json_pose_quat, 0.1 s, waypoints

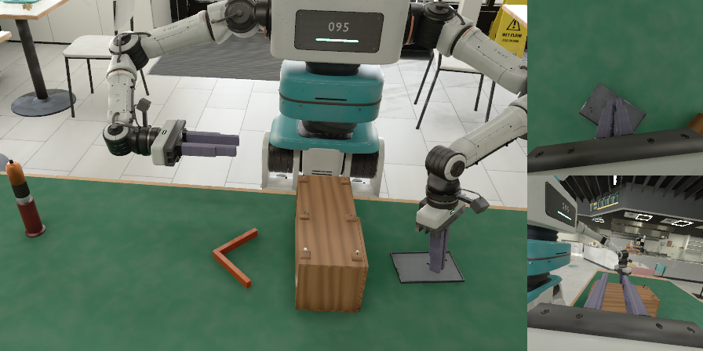R 386 -221 268, 0 100 0, 100 0 0, 34. L 473 257 38, 12 13 -98, 76 -65 1, 6. Base. Camera 1275 -68 813, -82 -8 -57, -10 99 1
{"right": {"position": [0.386, -0.221, 0.268], "rotation": [0.502, -0.499, -0.499, -0.499], "gripper": 0.034}, "left": {"position": [0.473, 0.257, 0.038], "rotation": [0.032, -0.903, -0.420, -0.083], "gripper": 0.006}, "base": [0.000, 0.000, 0.000]}

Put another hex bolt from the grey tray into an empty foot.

{"right": {"position": [0.386, -0.220, 0.267], "rotation": [0.500, -0.503, -0.498, -0.498]}, "left": {"position": [0.471, 0.239, 0.076], "rotation": [-0.043, -0.963, -0.264, -0.042], "gripper": 0.000}}
